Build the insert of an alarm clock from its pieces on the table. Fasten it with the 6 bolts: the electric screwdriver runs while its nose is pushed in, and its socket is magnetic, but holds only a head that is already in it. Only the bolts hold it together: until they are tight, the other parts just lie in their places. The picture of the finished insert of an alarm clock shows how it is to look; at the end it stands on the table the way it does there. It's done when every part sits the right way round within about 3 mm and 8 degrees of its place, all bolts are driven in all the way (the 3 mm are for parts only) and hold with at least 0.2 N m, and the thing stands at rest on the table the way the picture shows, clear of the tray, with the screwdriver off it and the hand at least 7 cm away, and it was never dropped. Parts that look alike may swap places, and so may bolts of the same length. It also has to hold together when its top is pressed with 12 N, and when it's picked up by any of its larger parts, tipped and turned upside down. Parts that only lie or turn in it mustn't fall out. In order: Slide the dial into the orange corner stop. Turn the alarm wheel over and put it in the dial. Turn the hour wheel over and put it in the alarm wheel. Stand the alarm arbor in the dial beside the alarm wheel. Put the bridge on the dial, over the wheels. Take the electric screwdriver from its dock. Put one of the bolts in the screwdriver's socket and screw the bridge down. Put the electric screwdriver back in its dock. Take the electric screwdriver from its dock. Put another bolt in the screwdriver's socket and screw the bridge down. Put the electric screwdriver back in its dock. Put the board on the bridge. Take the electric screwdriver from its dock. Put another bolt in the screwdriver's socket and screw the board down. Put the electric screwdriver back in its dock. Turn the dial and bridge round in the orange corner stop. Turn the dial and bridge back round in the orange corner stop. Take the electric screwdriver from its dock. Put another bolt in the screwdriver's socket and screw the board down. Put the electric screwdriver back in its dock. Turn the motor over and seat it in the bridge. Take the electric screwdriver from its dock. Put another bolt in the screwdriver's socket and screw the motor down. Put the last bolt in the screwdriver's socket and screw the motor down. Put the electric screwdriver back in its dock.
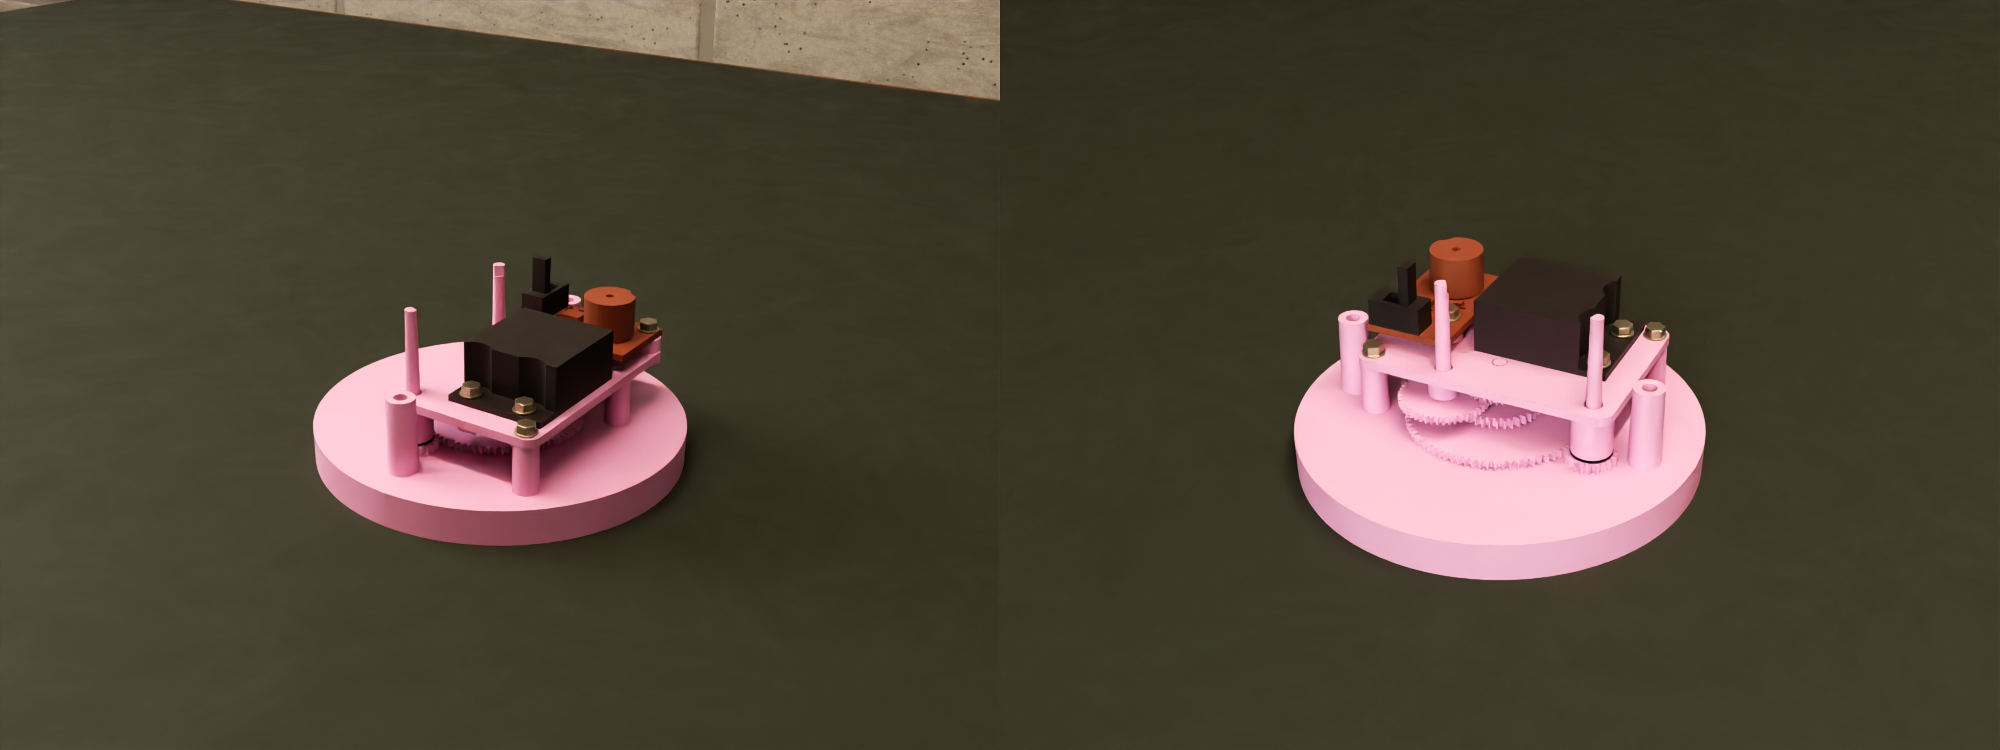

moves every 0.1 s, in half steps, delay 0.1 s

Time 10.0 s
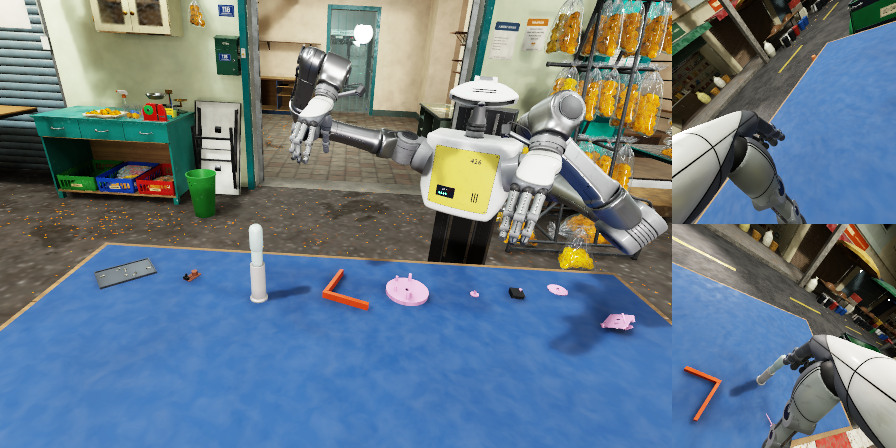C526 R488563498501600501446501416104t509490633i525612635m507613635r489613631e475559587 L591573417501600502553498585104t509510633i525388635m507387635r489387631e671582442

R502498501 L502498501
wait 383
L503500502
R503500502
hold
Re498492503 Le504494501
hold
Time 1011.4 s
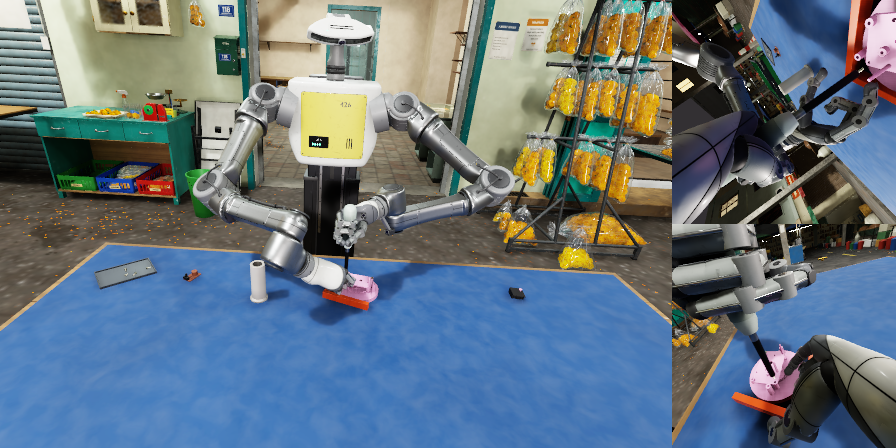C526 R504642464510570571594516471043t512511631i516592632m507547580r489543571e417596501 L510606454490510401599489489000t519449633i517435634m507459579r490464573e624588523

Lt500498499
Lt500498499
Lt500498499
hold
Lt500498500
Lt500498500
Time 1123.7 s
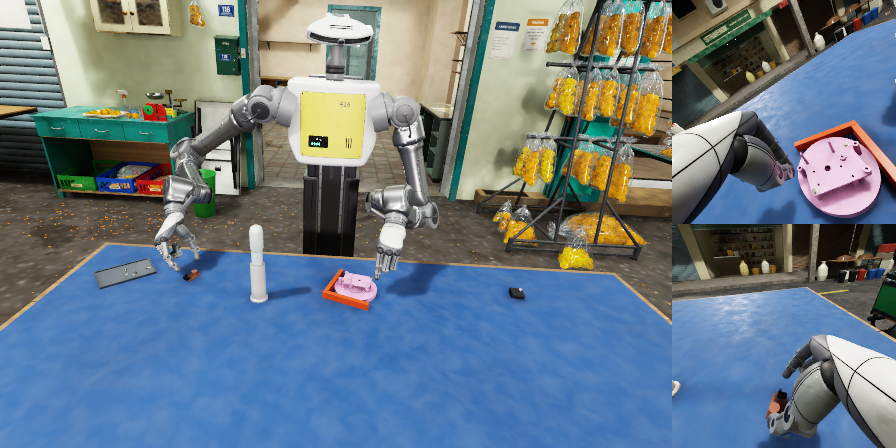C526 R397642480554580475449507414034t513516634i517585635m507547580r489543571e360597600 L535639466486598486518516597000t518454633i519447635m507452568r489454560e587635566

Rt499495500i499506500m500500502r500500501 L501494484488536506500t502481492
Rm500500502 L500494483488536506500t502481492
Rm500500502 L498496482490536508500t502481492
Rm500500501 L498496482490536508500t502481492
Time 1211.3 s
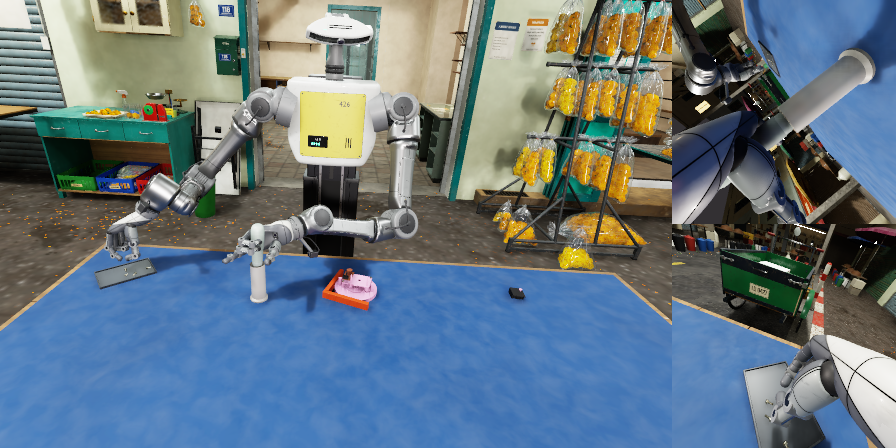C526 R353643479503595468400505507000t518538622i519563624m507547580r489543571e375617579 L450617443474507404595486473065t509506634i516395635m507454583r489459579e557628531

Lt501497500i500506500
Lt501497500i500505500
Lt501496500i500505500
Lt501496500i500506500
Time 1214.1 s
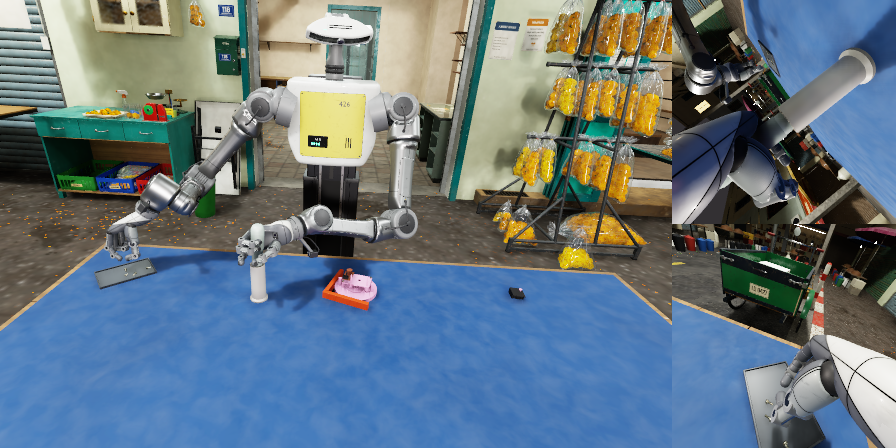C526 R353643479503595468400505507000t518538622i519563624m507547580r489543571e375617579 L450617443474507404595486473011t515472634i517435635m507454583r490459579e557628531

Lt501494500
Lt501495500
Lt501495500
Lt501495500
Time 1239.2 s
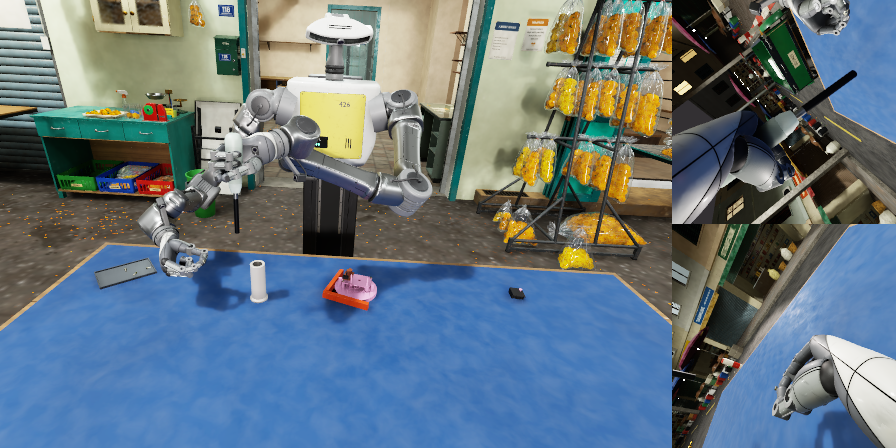C526 R424621444598505482482532407000t519545622i520556623m507549568r489547560e382621567 L447555418491506401599486490000t518453633i518440634m506456582r490460577e552584489

R558482472479476478500t500504498 Lt500497499
R560480474480474479500t500504498 Lt500497499
R561476472480474479500t500504498 Lt500497499
R561476472482478480500 Lt500497499
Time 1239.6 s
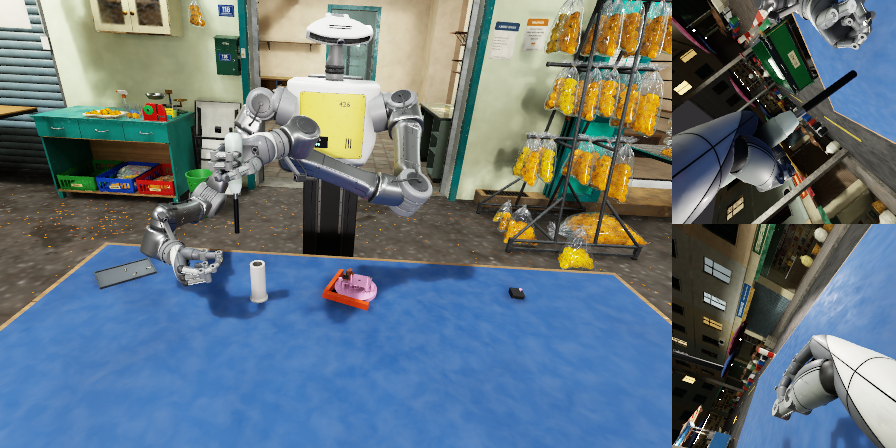C526 R437616438599487502504518402000t519545622i520556623m507549568r489547560e392624553 L447555418491506401599486490000t518453633i518440634m506456582r490460577e552584489

R556478473483480483500 Lt500497499
R543482481486484488500 Lt500497499
R527486490491490491500 L502496504t500497499
R512492496 Lt500497499
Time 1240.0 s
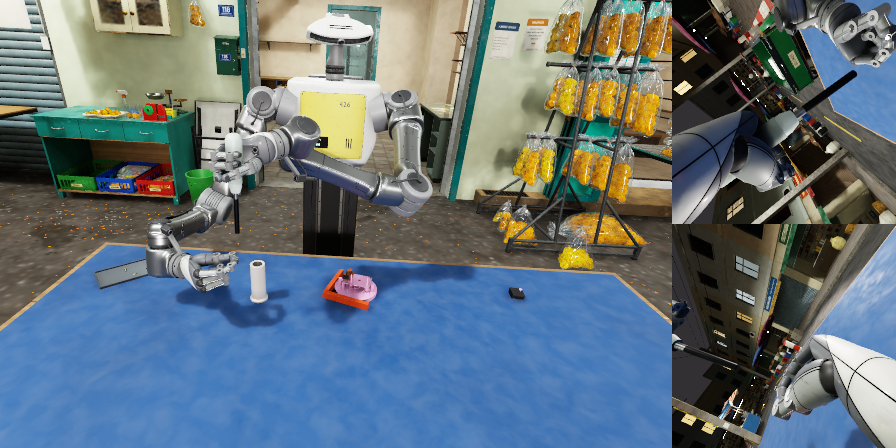C526 R447612433596476517519506402000t519545622i520556623m507549568r489547560e402623539 L448555418491506401599486490000t518453633i518440634m506456582r490460577e552584489

Lt500497499
Lt500497499
R502496504500500500500 Lt500497499
Lt500497499
R502498501 Lt500497499
R502498501 Lt500497499
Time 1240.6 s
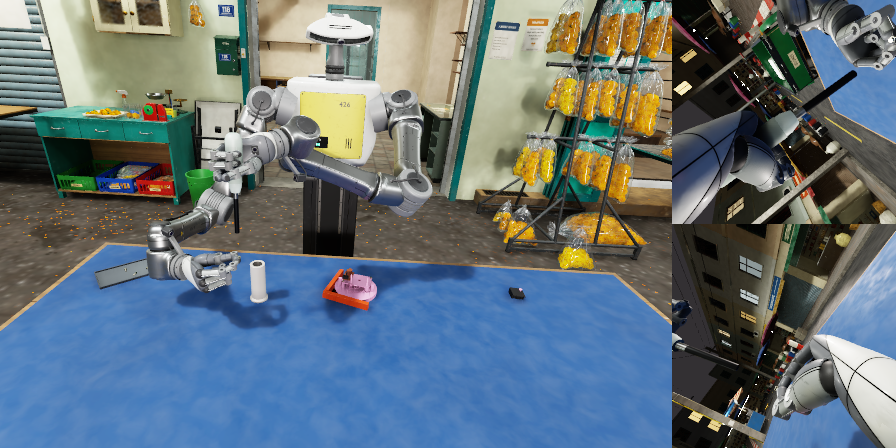C526 R448612433595475518520505402000t519545622i520556623m507549568r489547560e403623537 L448555418491506401599486490000t518453633i518440634m506456582r490460577e552584489

Rt500505498 Lt500497499
Rt500505498 Lt500497499
Rt500505498 Lt500497499
Rt500505498 Lt500497499
Rt500505498 Lt500497499
Rt500504498 Lt500497499
Lt500497499
Ri500497499 Lt500497499
Rt500505498 Lt500497499
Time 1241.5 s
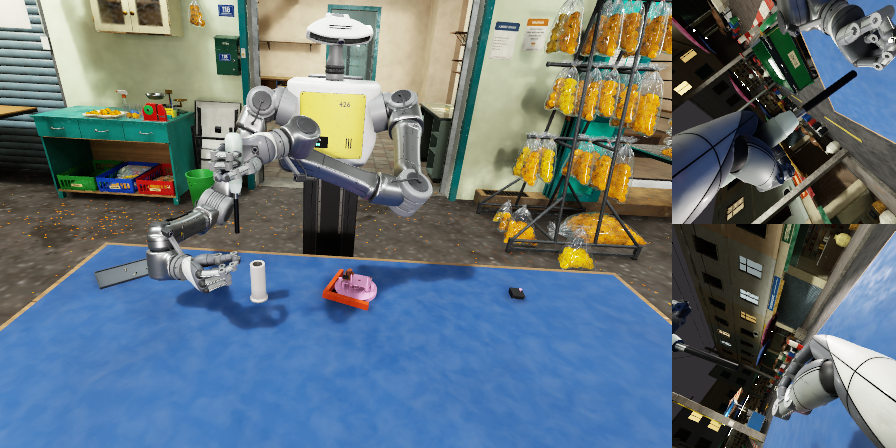C526 R448612433595475518520505402000t519545622i520556623m507549568r489547560e403623537 L448555418491506401599486490000t518453633i518440634m506456582r490460577e552584489

Rt500505498 Lt500497499
Rt500505498 Lt500497499
Rt500505497 Lt500497499
Rt500505497 Lt500497499
Rt500505497 Lt500497499
Rt500505498 Lt500497499
Rt500505498 Lt500497499
Rt500505498 Lt500497499
Rt500505497 Lt500497499
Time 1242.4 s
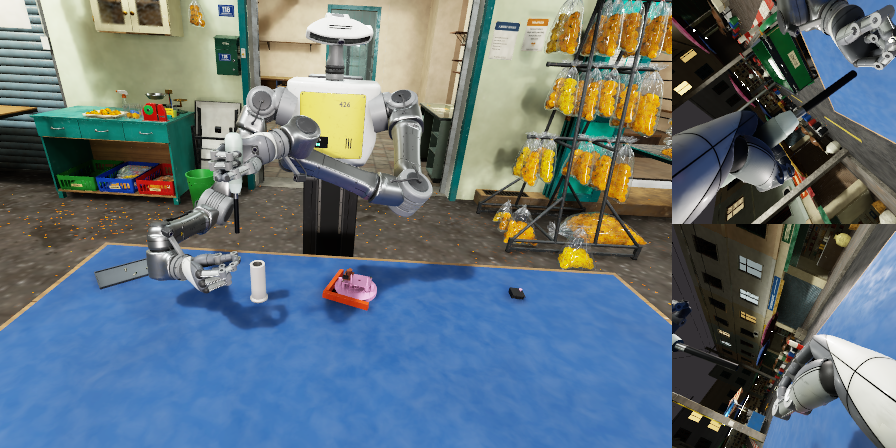C526 R448612433595475518520505402000t519545622i520556623m507549568r489547560e403623537 L448555418491506401599486490000t518453633i518440634m506456582r490460577e552584489

Rt500505497 Lt500497499
Rt500505497 Lt500497499
Rt500505498 Lt500497499
Rt500505498 Lt500497499
Rt500505498 Lt500497499
Rt500505497 Lt500497499
Rt500505497 Lt500497499
Rt500505497 Lt500497499
Rt500505498 Lt500497499
Rt500505498 Lt500497499
Rt500505498 Lt500497499
Rt500505497 Lt500497499
Rt500505497 Lt500497499
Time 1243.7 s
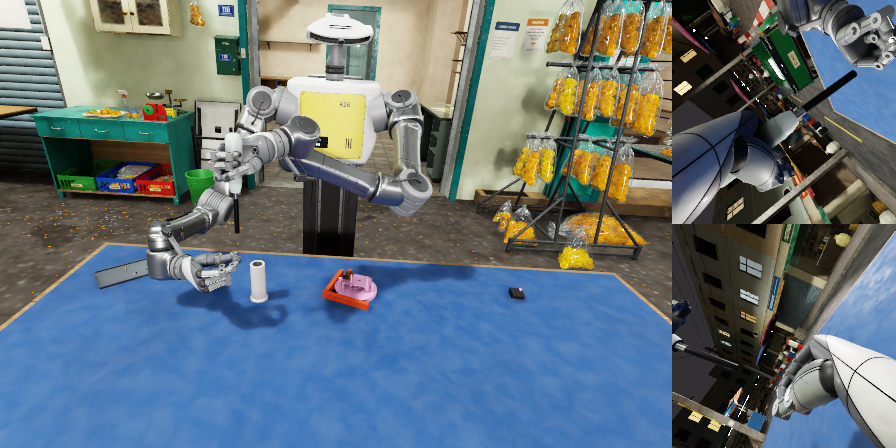C526 R448612433595475518520505402000t519545622i520556623m507549568r489547560e403623537 L448555418491506401599486490000t518453633i518440634m506456582r490460577e552584489

Rt500505497 Lt500497499
Rt500505498 Lt500497499
Rt500505498 Lt500497499
Rt500505498 Lt500497499
Rt500505497 Lt500497499
Rt500505497 Lt500497499
Rt500505497 Lt500497499
R502498501496498499500t500505498 L503498502t500497499
R503498500485492494500t500505498 L500506503503500500500t500497499
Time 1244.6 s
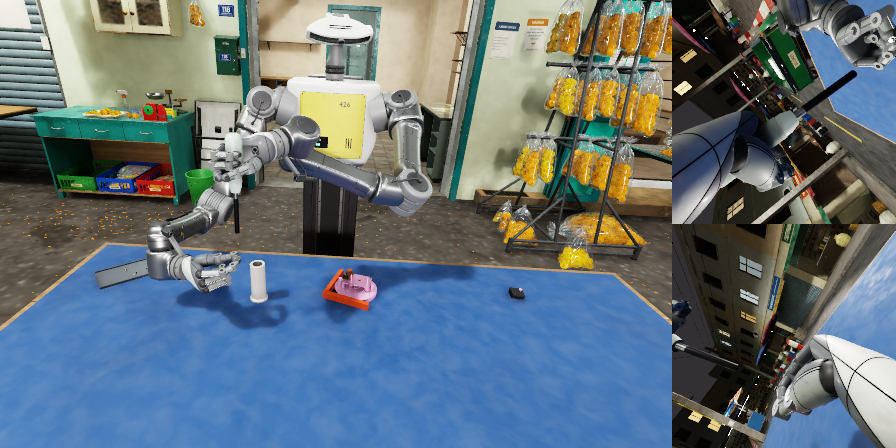C526 R448612433595475518520504402000t519545622i520556623m507549568r489547560e403623537 L448555418491506401599486490000t518453633i518440634m506456582r490460577e552584489

R506498499478488490500t500505498 L499518502504502498500t500497499
R506500499481490489500t500505497 L498532499506504499500t500497499
R503498502487494494500t500505497 L498540499508504499500t500497499
R502496504494496498500t500505497 L497540500508504499500t500497499
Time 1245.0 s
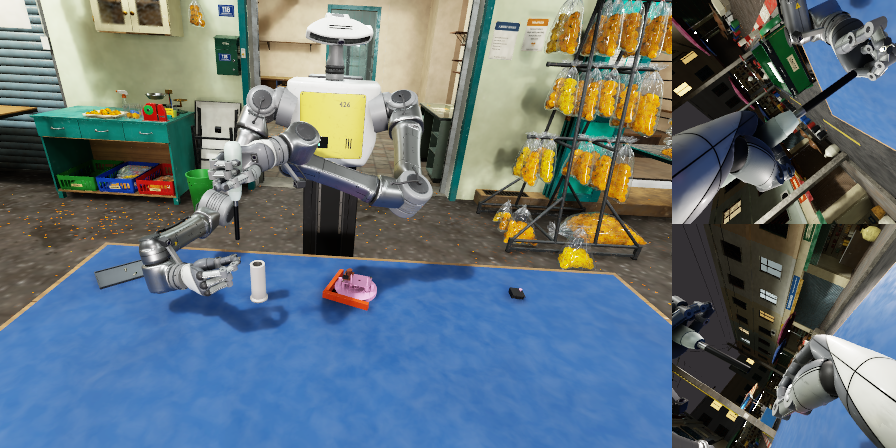C526 R448612432592472528526490404000t519545622i520556623m507549568r489547560e407620530 L447561418489509401598486488000t518453633i518440634m506456582r490460577e553586489

Rt500505498 L498532503506504499500t500497499
Rt500505498 L499526504t500497499
R503498502t500505498 L500520503t500497499
Rt500505497 L500512503t500497499
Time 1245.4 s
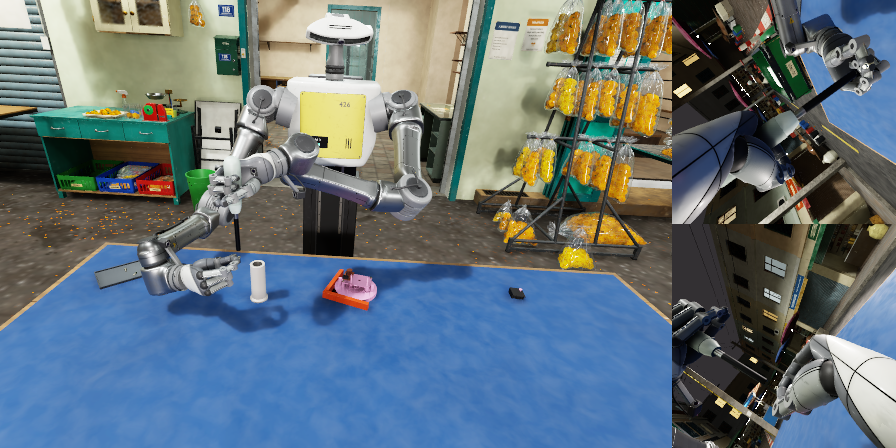C526 R448612433591472530527488405000t519545622i520556623m507549568r489547560e408620529 L446568418487512401598485486000t518453633i518440634m506456582r490460577e553589491

Rt500505497 L502504504t500497499
R503496502t500505497 L502500504t500497499
Rt500505498 Lt500497499
Rt500505498 Lt500497499
Rt500505498 Lt500497499
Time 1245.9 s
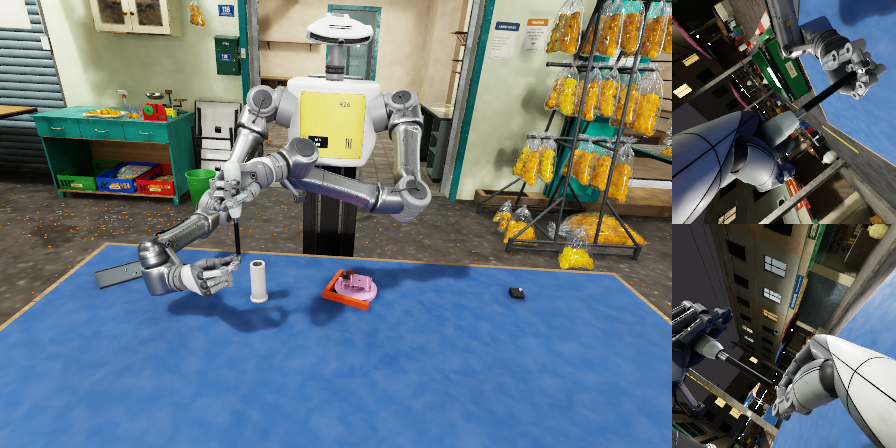C526 R448612432591472530528488405000t519545622i520556623m507549568r489547560e408620528 L446570418487512402598485486000t518453633i518440634m506456582r490460577e553590492

Rt500505497 Lt500497499
Rt500505497 Lt500497499
Rt500505497 Lt500497499
Rt500505498 Lt500497499
Rt500505498 Lt500497499
Rt500505498 Lt500497499
Rt500505497 Lt500497499
Rt500505497 Lt500497499
Rt500505497 Lt500497499
Rt500505498 Lt500497499
Rt499505498 Lt500497499
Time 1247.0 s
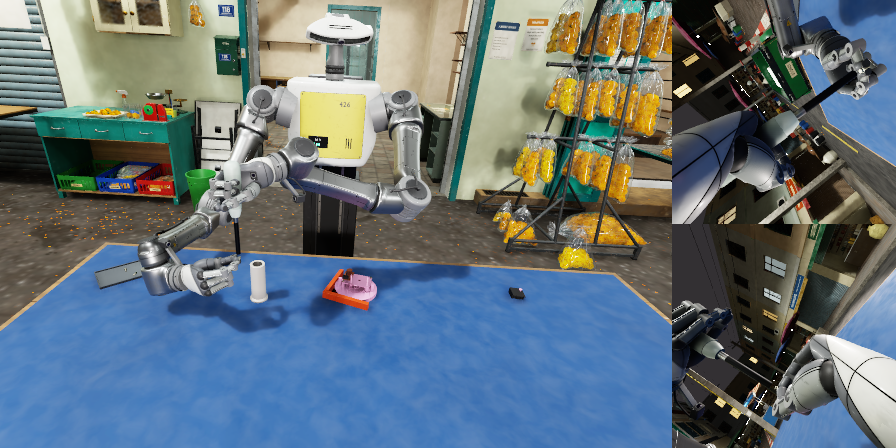C526 R448612432591472530527488405000t519545622i520556623m507549568r489547560e408620528 L446570418487512402598485486000t518453633i518440634m506456582r490460577e553590492

Rt499505498 Lt500497499
Rt499505497 Lt500497499
Rt499505497 Lt500497499
Rt499505497 Lt500497499
Rt499505498 Lt500497499
Rt499505498 Lt500497499
Rt499505498 Lt500497499
Rt499505497 Lt500497499
Rt499505497 Lt500497499
Rt499505497 Lt500497499
Rt499505498 Lt500497499
Rt499505498 Lt500497499
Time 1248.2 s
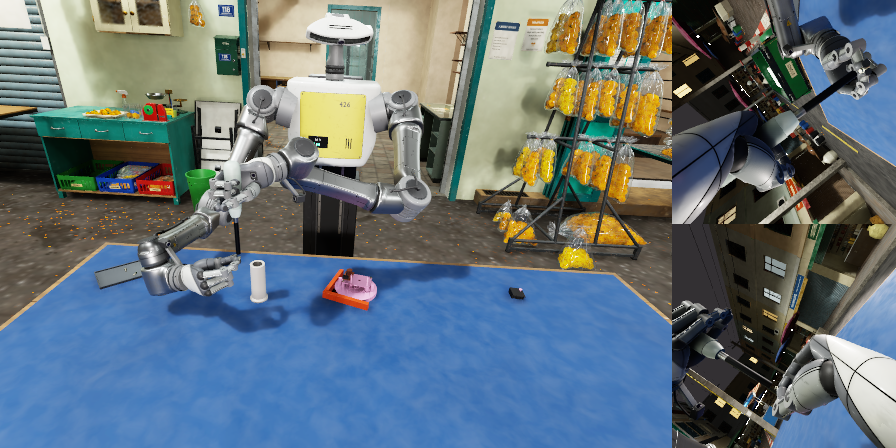C526 R448612432591472530527488405000t519545622i520556623m507549568r489547560e408620528 L446570418487512402598485486000t518453633i518440634m506456582r490460577e553590492

Rt499505498 Lt500497499
Rt499505497 Lt500497499
Rt499505497 Lt500497499
R500496503t499505497 Lt500497499
R500494503502498501500t499505498 Lt500497499
R499492504506494502500t499505498 Lt500497499
R499492504508494503500t499505498 Lt500497499
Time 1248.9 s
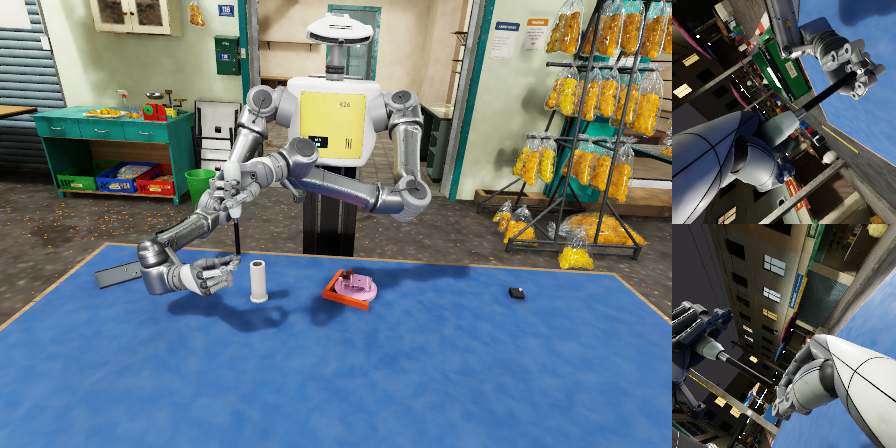C526 R448612433591472530529490405000t519545622i520556623m507549568r489547560e408619528 L446570418487512402598485486000t518453633i518440634m506456582r490460577e553590492

R499494504508494506500t499505497 Lt500497499
R501492506508492506500t499505497 Lt500497499
R502492504508494503500t499505497 Lt500497499
R503494502t499505498 Lt500497499
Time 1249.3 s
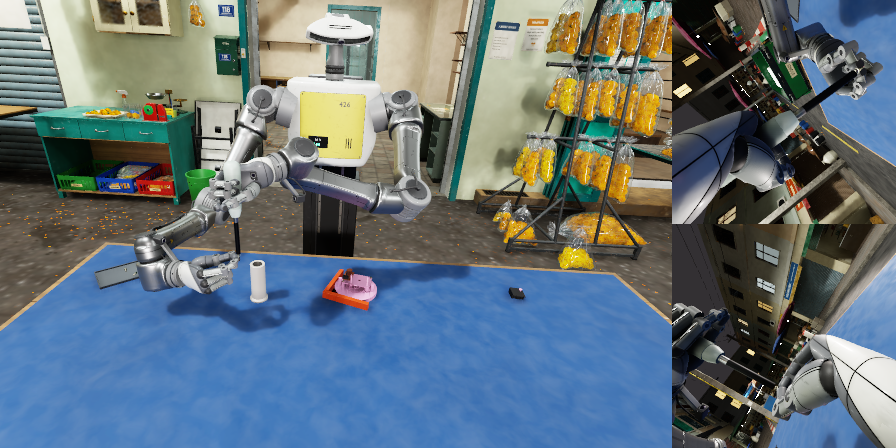C526 R448611433590473534534497406000t519545622i520556623m507549568r489547560e405618528 L446570418487512402598485486000t518453633i518440634m506456582r490460577e553590492

R502496504502498501500t499505498 Lt500497499
Rt499505498 Lt500497499
Rt499505497 Lt500497499
Rt499505497 Lt500497499
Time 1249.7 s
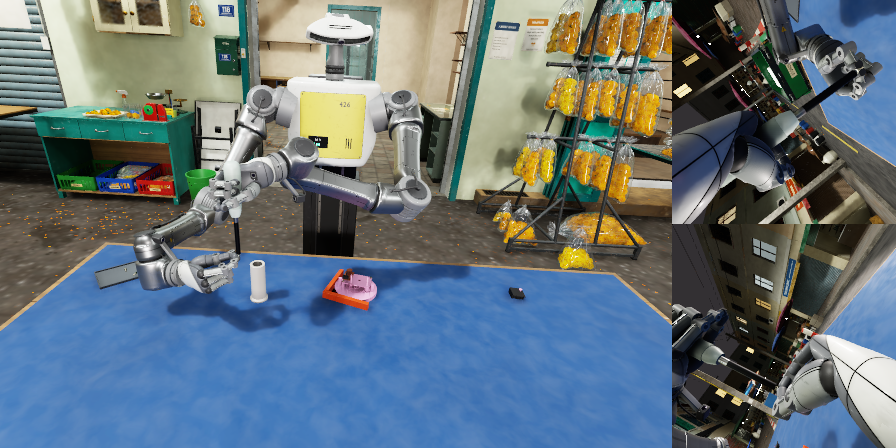C526 R448610433590473534535498406000t519545622i520556623m507549568r489547560e405618528 L446570418487512402598485486000t518453633i518440634m506456582r490460577e553590492

Rt499505497 Lt500497499
Rt499505498 Lt500497499
Rt499505498 Lt500497499
Rt499505498 Lt500497499
Rt499505497 Lt500497499
Rt499505497 Lt500497499
Rt499505497 Lt500497499
Rt499505498 Lt500497499
Rt499505498 Lt500497499
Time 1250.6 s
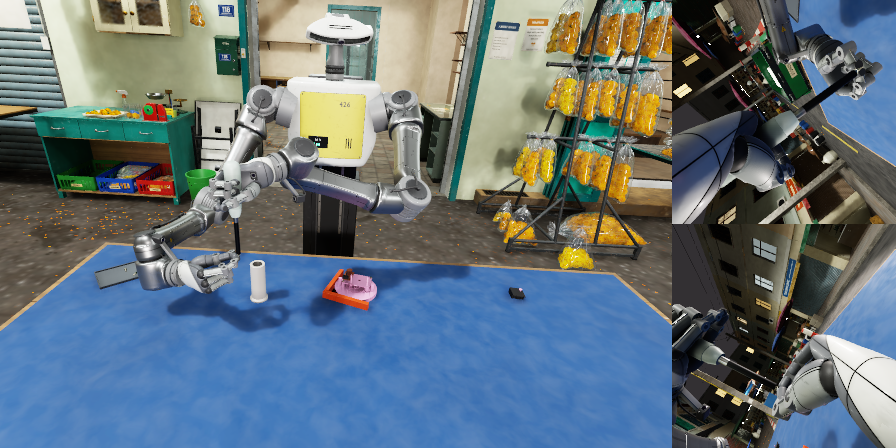C526 R448610433590473534535498406000t519545622i520556623m507549568r489547560e405618528 L446570418487512402598485486000t518453633i518440634m506456582r490460577e553590492

Rt499505498 Lt500497499
Rt499505497 Lt500497499
Rt499505497 Lt500497499
Rt499505497 Lt500497499
Rt499505498 Lt500497499
Rt499505498 Lt500497499
Rt499505498 Lt500497499
Rt499505497 Lt500497499
Rt499505497 Lt500497499
Rt499505497 Lt500497499
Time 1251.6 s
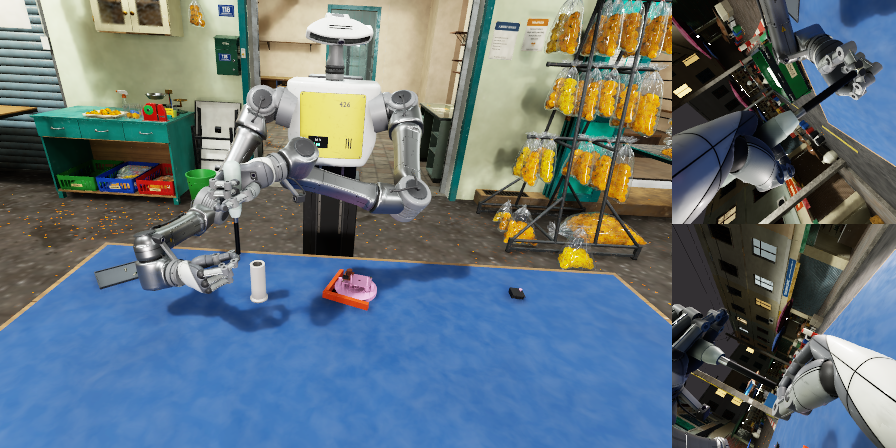C526 R448610433590473534535498406000t519545622i520556623m507549568r489547560e405618528 L446570418487512402598485486000t518453633i518440634m506456582r490460577e553590492

Rt499505498 Lt500497499
Rt499505498 Lt500497499
Rt499505498 Lt500497499
Rt499505497 Lt500497499
Rt499505497 Lt500497499
Rt499505497 Lt500497499
Rt499505498 Lt500497499
Rt499505498 Lt500497499
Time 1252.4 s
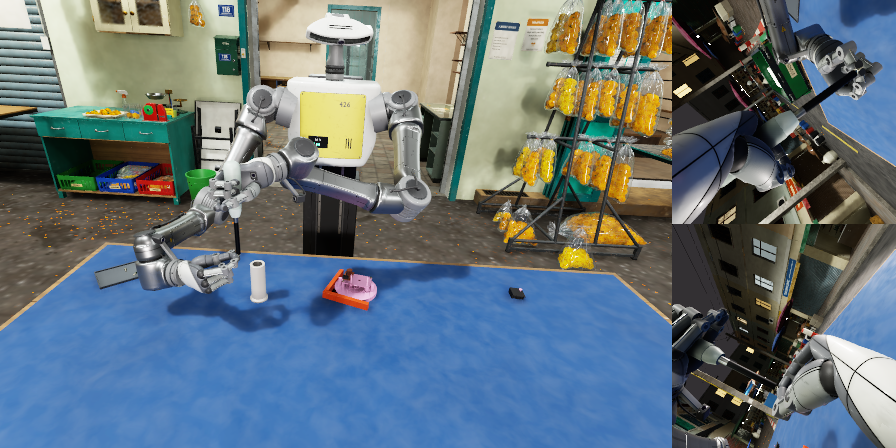C526 R448610433590473534535498406000t519545622i520556623m507549568r489547560e405618528 L446570418487512402598485486000t518453633i518440634m506456582r490460577e553590492

Rt499505498 Lt500497499
Rt499505497 Lt500497499
R502498501t499505497 Lt500497499
R502500501t499505497 Lt500497499
Rt499505498 Lt500497499
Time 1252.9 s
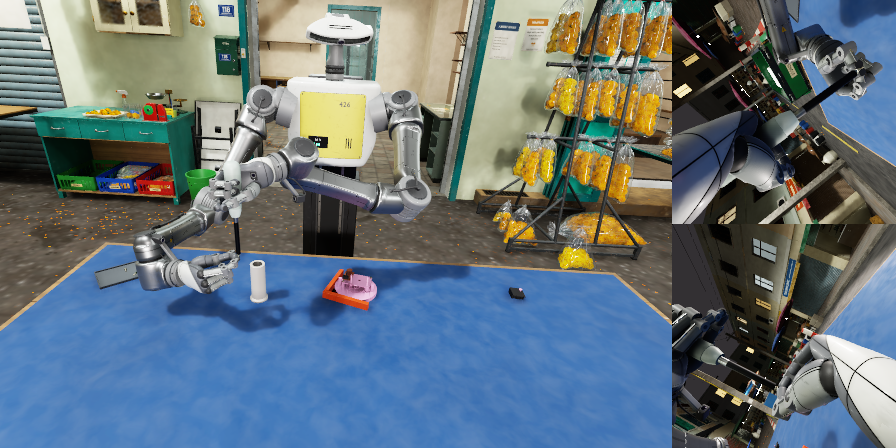C526 R448610433590473534535498406000t519545622i520556623m507549568r489547560e405617527 L446570418487512402598485486000t518453633i518440634m506456582r490460577e553590492

R503498502t499505498 Lt500497499
Rt499505498 Lt500497499
Rt499505497 Lt500497499
Rt499505497 Lt500497499
Rt499505497 Lt500497499
Rt499505498 Lt500497499
Rt499505498 Lt500497499
Rt499505498 Lt500497499
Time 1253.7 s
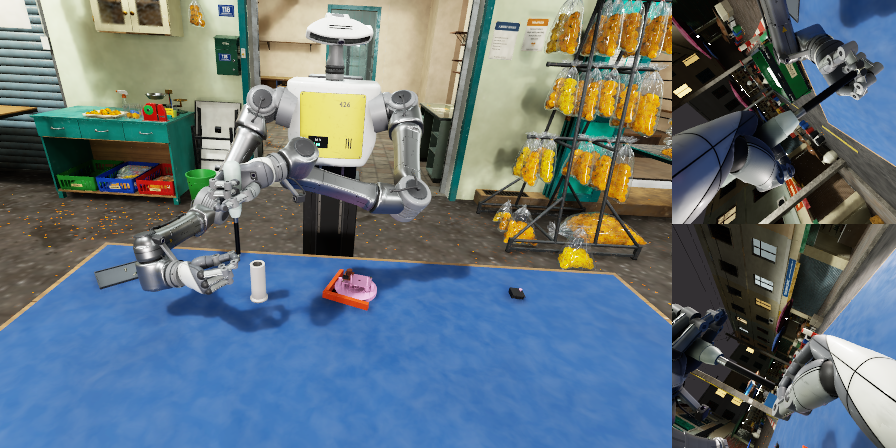C526 R448611433590473534535498406000t519545622i520556623m507549568r489547560e405617527 L446570418487512402598485486000t518453633i518440634m506456582r490460577e553590492

Rt499505497 Lt500497499
Rt499505497 Lt500497499
Rt499505497 Lt500497499
Rt499505498 Lt500497499
Rt499505498 Lt500497499
Rt499505498 Lt500497499
Rt499505497 Lt500497499
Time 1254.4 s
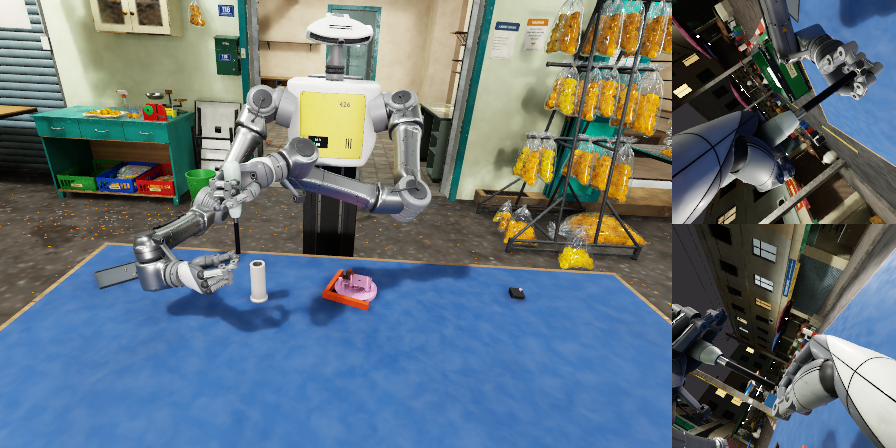C526 R448611433590473534535498406000t519545622i520556623m507549568r489547560e405617527 L446570418487512402598485486000t518453633i518440634m506456582r490460577e553590492

Rt499505497 Lt500497499
Rt499505497 Lt500497499
Rt499505498 Lt500497499
Rt498505498 Lt500497499
Rt498505498 Lt500497499
Rt499505497 Lt500497499
Rt499505497 Lt500497499
Rt499505497 Lt500497499
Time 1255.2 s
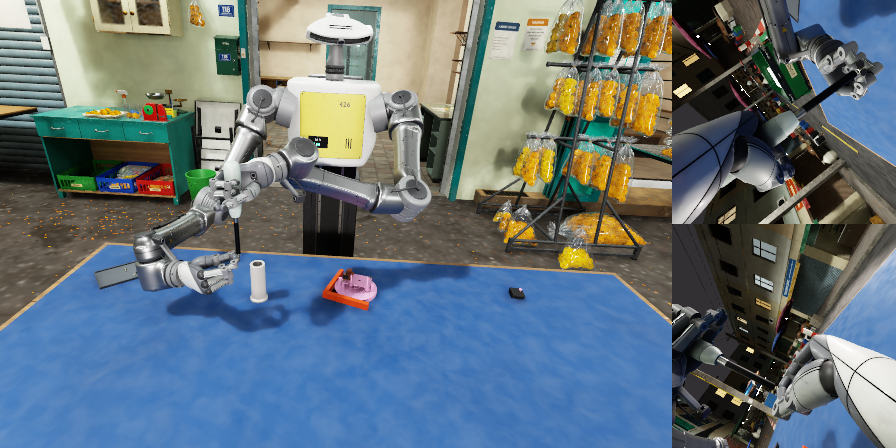C526 R448611433590473534535498406000t519545622i520556623m507549568r489547560e405617527 L446570418487512402598485486000t518453633i518440634m506456582r490460577e553590492

Rt498505498 Lt500497499
Rt498505498 Lt500497499
Rt498505498 Lt500497499
Rt498505497 Lt500497499
Rt499505497 Lt500497499
Rt498505497 Lt500497499
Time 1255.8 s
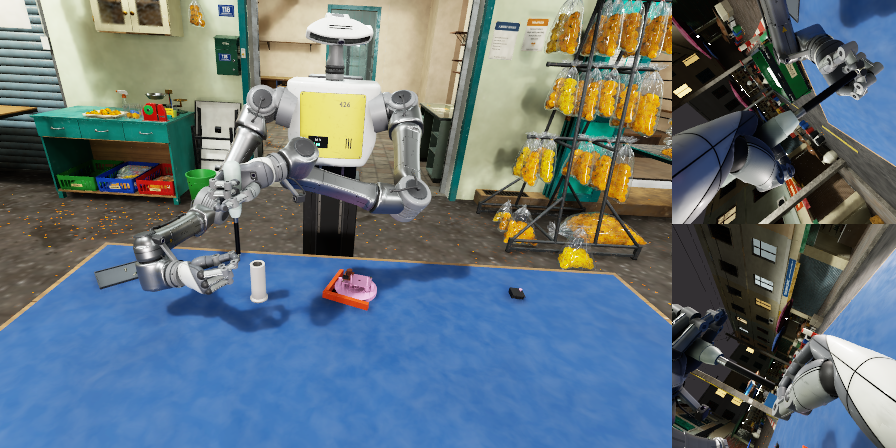C526 R448611433590473534535498406000t519545622i520556623m507549568r489547560e405617527 L446570418487512402598485486000t518453633i518440634m506456582r490460577e553590492

Rt498505498 Lt500497499
R500498503t498505498 Lt500497499
Rt498505498 Lt500497499
Rt498505497 Lt500497499
Rt498505497 Lt500497499
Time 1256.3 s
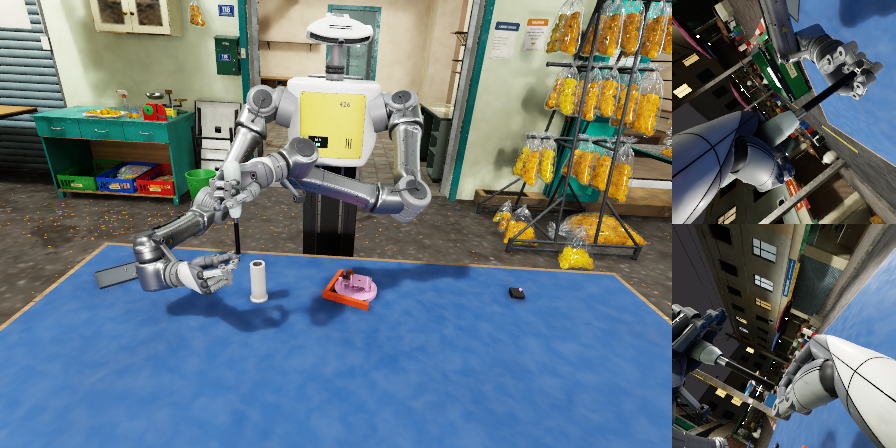C526 R448611433590473534535498406000t519545622i520556623m507549568r489547560e405617527 L446570418487512402598485486000t518453633i518440634m506456582r490460577e553590492

Rt498505497 Lt500497499
Rt498505498 Lt500497499
Rt498505498 Lt500497499
Rt498505498 Lt500497499
Rt498505497 Lt500497499
Rt498505497 Lt500497499
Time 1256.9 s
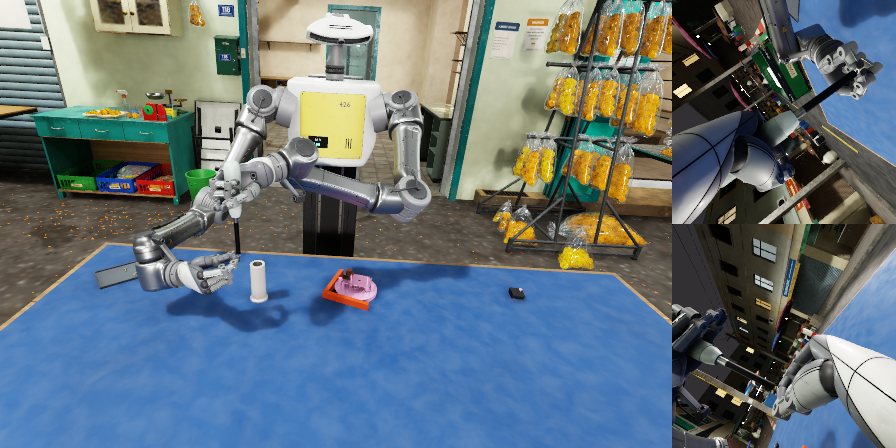C526 R448611433590473534535498406000t519545622i520556623m507549568r489547560e405617527 L446570418487512402598485486000t518453633i518440634m506456582r490460577e553590492

Rt498505497 Lt500497499
Rt498505498 Lt500497499
Rt498505498 Lt500497499
R502498501t498505498 Lt500497499
Rt498505497 Lt500497499
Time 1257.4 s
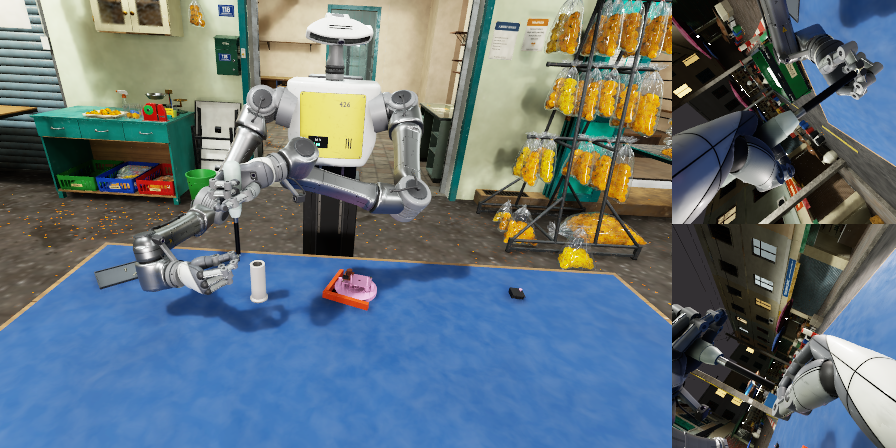C526 R447611433590473534535498406000t519545622i520556623m507549568r489547560e405617527 L446570418487512402598485486000t518453633i518440634m506456582r490460577e553590492

Rt498505497 Lt500497499
Rt498505497 Lt500497499
Rt498505498 Lt500497499
Rt498505498 Lt500497499
Rt498505498 Lt500497499
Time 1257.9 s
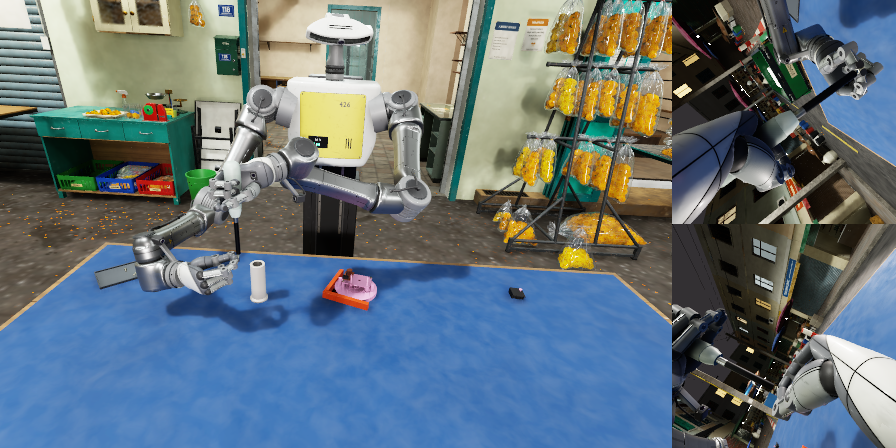C526 R447611433590473534535498406000t519545622i520556623m507549568r489547560e405617527 L446570418487512402598485486000t518453633i518440634m506456582r490460577e553590492

Rt498505497 Lt500497499
Rt498505497 Lt500497499
Rt498505497 Lt500497499
Rt498505498 Lt500497499
Rt498505498 Lt500497499
Rt498505498 Lt500497499
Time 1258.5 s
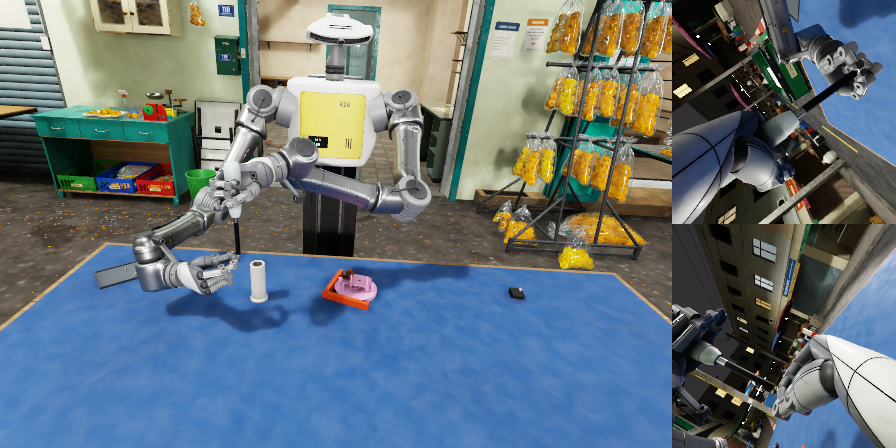C526 R447611433590473534535498406000t519545622i520556623m507549568r489547560e405617527 L446570418487512402598485486000t518453633i518440634m506456582r490460577e553590492

Rt498505497 Lt500497499
Rt498505497 Lt500497499
Rt498505497 Lt500497499
Rt498505498 Lt500497499
Rt498505498 Lt500497499
Rt498505498 Lt500497499
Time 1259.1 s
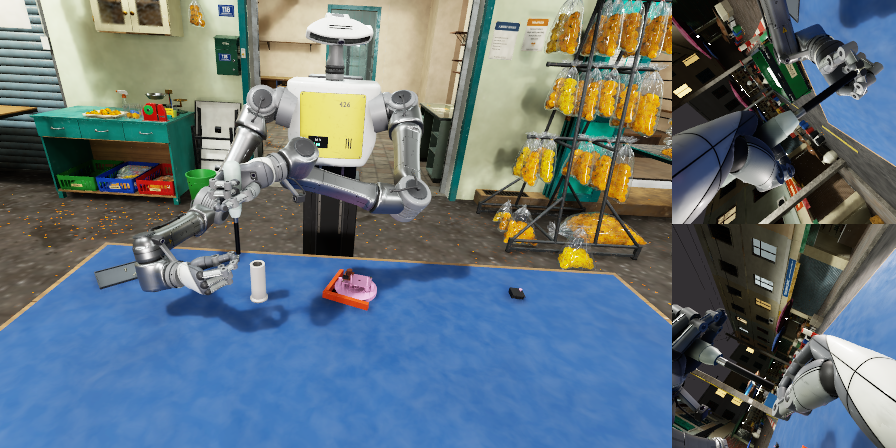C526 R447611433590473534535498406000t519545622i520556623m507549568r489547560e405617527 L446570418487512402598485486000t518453633i518440634m506456582r490460577e553590492

Rt498505497 Lt500497499
Rt498505497 Lt500497499
Rt498505497 Lt500497499
Rt498505498 Lt500497499
Rt498505498 Lt500497499
Rt498505498 Lt500497499
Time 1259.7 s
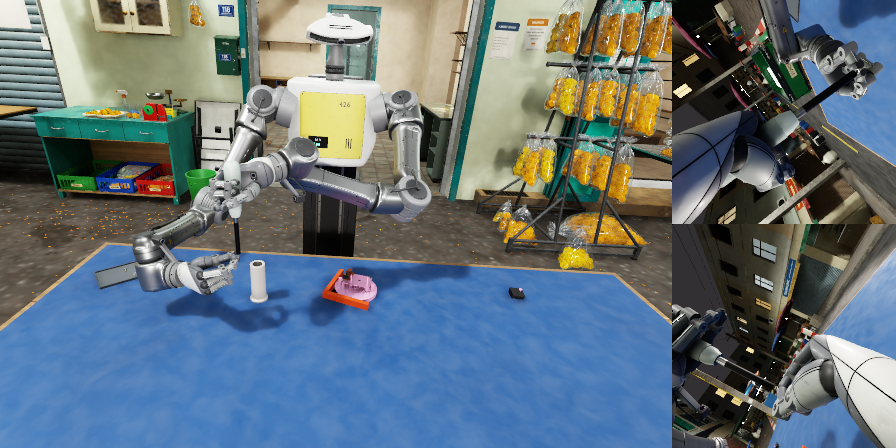C526 R447611433590473534535498406000t519545622i520556623m507549568r489547560e405617527 L446570418487512402598485486000t518453633i518440634m506456582r490460577e553590492

Rt498505497 Lt500497499
Rt498505497 Lt500497499
R502496504t498506497i501496498 Lt500497499
R502494504t498506497 Lt500497499
R502494504500504500500t498506497 Lt500497499
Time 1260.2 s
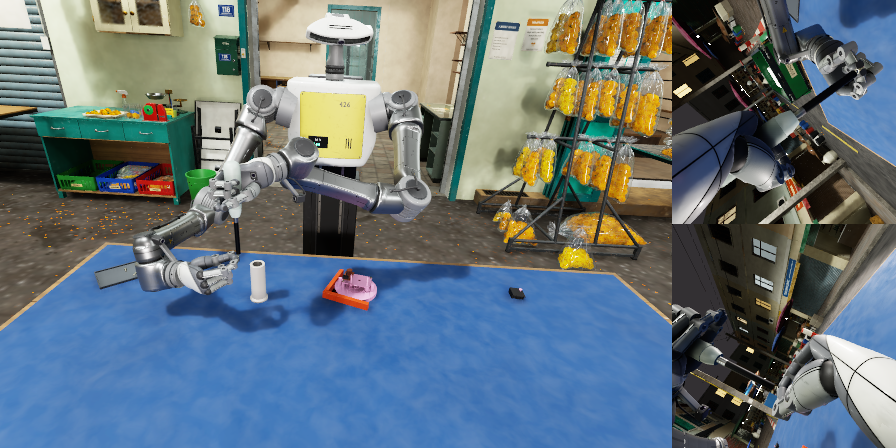C526 R447611433590473534535498406000t519545622i520556623m507549568r489547560e405617527 L446570418487512402598485486000t518453633i518440634m506456582r490460577e553590492

R502496504500508500500t498506497 Lt500497499
R502496501500502500500t498506497 Lt500497499
R503496500500488500500t498506497 Lt500497499
R502496501500492500500t498506497 Lt500497499
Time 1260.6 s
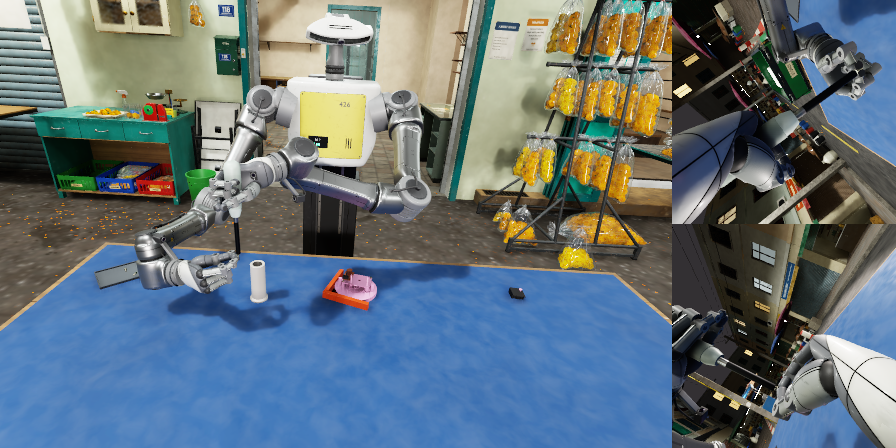C526 R447610433590472533534498406000t519545622i520556623m507549568r489547560e405618529 L446570418487512402598485486000t518453633i518440634m506456582r490460577e553590492

R502496504500508500500t498506497 Lt500497499
R501494506499508502500t498506497 Lt500497499
R501494506499492502500t498506497 Lt500497499
R500496503500494500500t498506497 Lt500497499
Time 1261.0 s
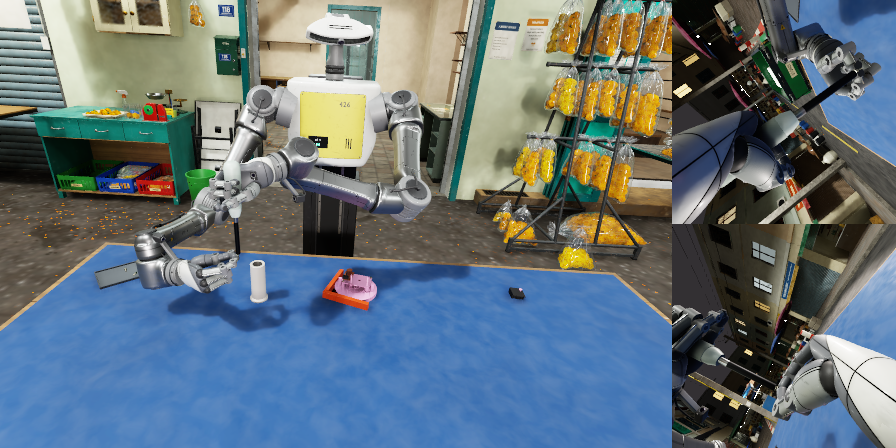C526 R447610433590473533534498406000t519545622i520556623m507549568r489547560e404618529 L446570418487512402598485486000t518453633i518440634m506456582r490460577e553590492

R502498501500508500500t498506497 Lt500497499
R502496504t498506497 Lt500497499r500497492
R502494504498500499500t498506497 Lt500497499
R503494502498494499500t498506497 Lt500497499
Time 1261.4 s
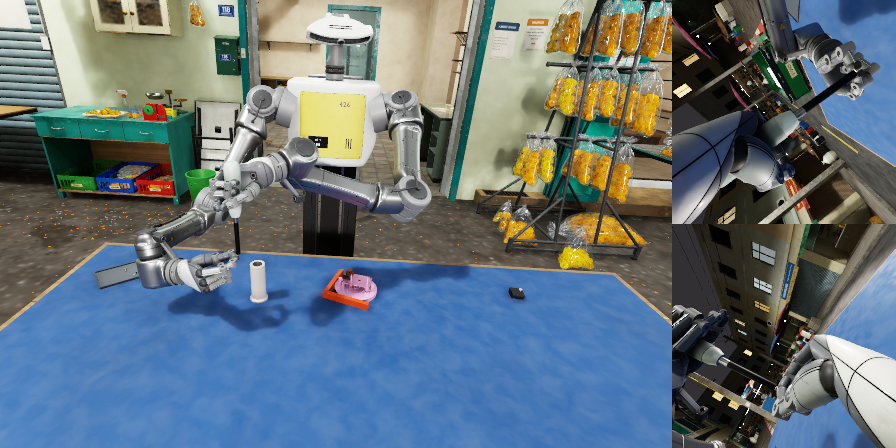C526 R447610433591473532533498406000t519545622i520556623m507549568r489547560e404618529 L446570418487512402598485486000t518453633i518440634m506456582r490460577e553590492

R502496501500496500500t498506497 Lt500497499m500500495
R502498501t498506497 Lt500497499
Rt498506497 Lt500497499
R502496504t498506497 Lt500497499
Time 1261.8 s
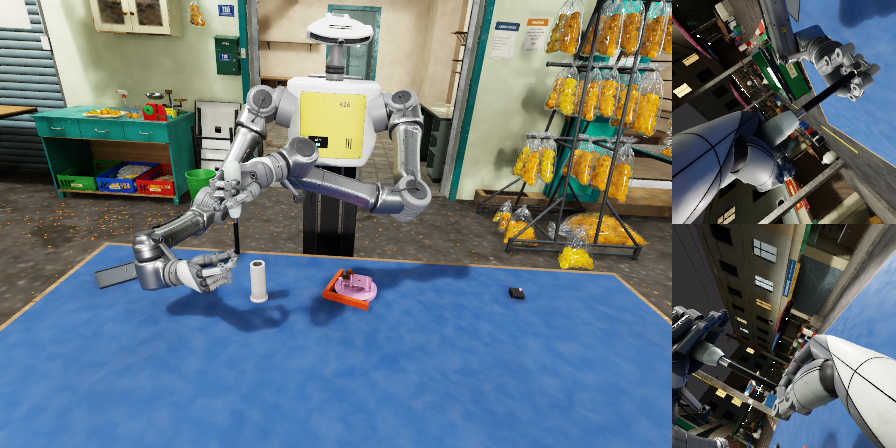C526 R447610433590472534535498406000t519545622i520556623m507549568r489547560e405617527 L446570418487512402598485486000t518453633i518440634m506457581r490461577e553590492

Rt498506497 Lt500497499m501500495r500497492
Rt498506497 Lt500497499
Rt498506497 Lt500497499
Rt498506497 Lt500497499m500499495
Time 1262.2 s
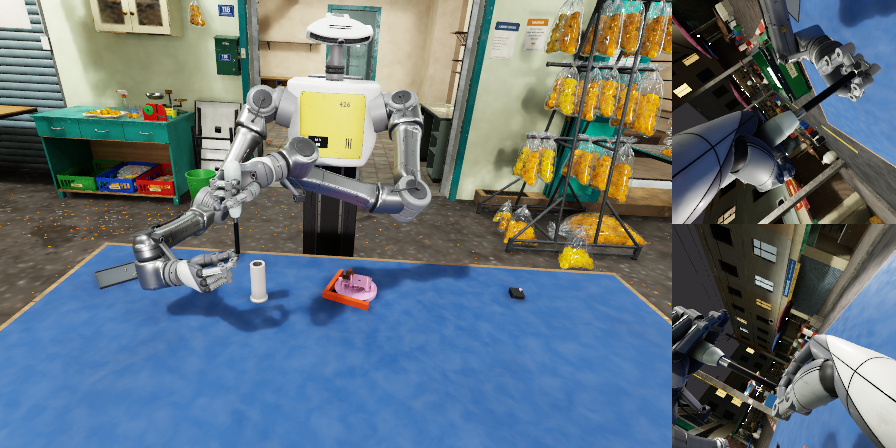C526 R447610433590473534535498406000t519545622i520556623m507549568r489547560e405617527 L446570418487512402598486486000t518453633i518440634m507457581r490461577e553590492

Rt498506497 Lt500497499
Rt498506497 Lt500497499
Rt498506497 Lt500497499
Rt498506497 Lt500497499
Rt498506497 Lt500497499
Rt498506497 Lt500497499
Rt498506497 Lt500497499
Rt498506497 Lt500497499
Rt498506497 Lt500497499
Rt498506497 Lt500497499
Rt498506497i500497499 Lt500497499
Rt498506497 Lt500497499
Rt498506497 Lt500497499
